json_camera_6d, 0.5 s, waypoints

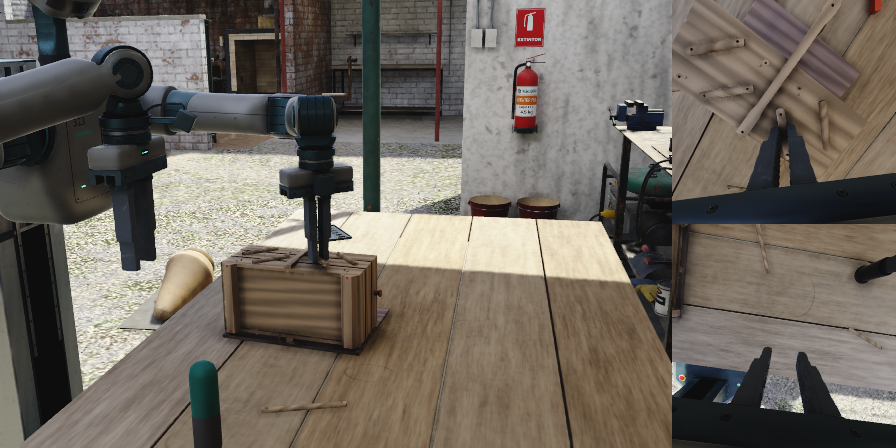R -282 47 981, 2 97 26, -23 26 -94, 36. L -33 56 1287, 2 96 27, 90 -13 42, 11. Base. Camera 1329, -2 -96 -26
{"right": {"position": [-0.282, 0.047, 0.981], "rotation": [0.973, 0.042, -0.228, -0.232, 0.258, -0.938], "gripper": 0.036}, "left": {"position": [-0.033, 0.056, 1.287], "rotation": [-0.438, -0.238, 0.867, 0.899, -0.133, 0.418], "gripper": 0.011}, "base": [0.000, 0.000, 0.000]}

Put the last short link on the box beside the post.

{"right": {"position": [-0.282, 0.048, 0.981], "rotation": [0.975, 0.035, -0.219, -0.220, 0.261, -0.940], "gripper": 0.036}, "left": {"position": [-0.032, 0.064, 1.290], "rotation": [-0.438, -0.238, 0.867, 0.899, -0.133, 0.418], "gripper": 0.008}, "base": [0.000, 0.000, 0.000]}
